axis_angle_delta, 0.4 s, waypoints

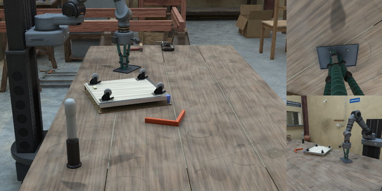R 499 -127 16, -1 0 -100, -16 99 0, 15. Base. Camera 602 -2428 649, 0 94 -33, 100 0 -1

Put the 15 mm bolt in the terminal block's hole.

position: 0.1 0.1 -0.1; gripper: 1.1
